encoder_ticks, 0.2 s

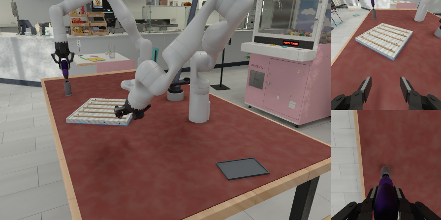R joints 7 34 20 84 -12 64 -76, 571 -371 188, 0 1 -100, -100 1 0, 35. L joints -66 57 -47 101 -7 60 121, 434 380 119, 0 -77 -64, -100 0 0, 60. Camera 730 1251 489, -44 -82 -36, -88 47 0
2127,2434,2270,3002,1907,2780,1185,35,1298,2695,1512,3193,1973,2729,3420,60

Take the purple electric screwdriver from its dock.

2131,2403,2278,2948,1921,2864,1175,0,1298,2695,1512,3193,1973,2729,3420,60
